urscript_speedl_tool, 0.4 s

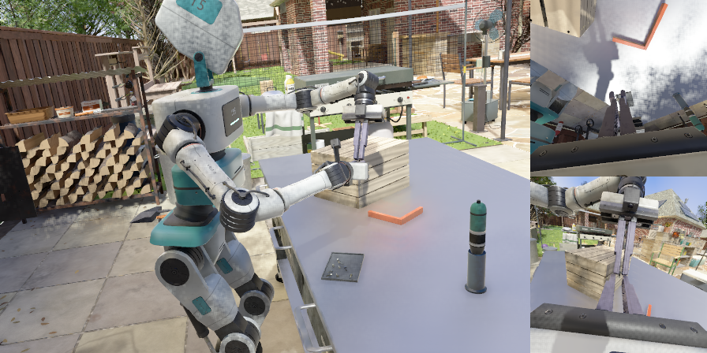R 258 410 1375, 44 16 88, 89 0 -45, 16. L 261 382 1380, -24 85 -48, 90 0 -44, 6. Base. Camera 1380, -3 29 96, 99 11 0

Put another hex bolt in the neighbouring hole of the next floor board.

speedl(in_tool([-0.041, 0.004, -0.089, 0.02, -0.16, -0.07]), a=5) # right
rq_move(224) # right
speedl(in_tool([0.022, -0.012, -0.078, -0.07, 0.04, -0.14]), a=5) # left
rq_move(255) # left
set_base([0.000, 0.000, 0.000])
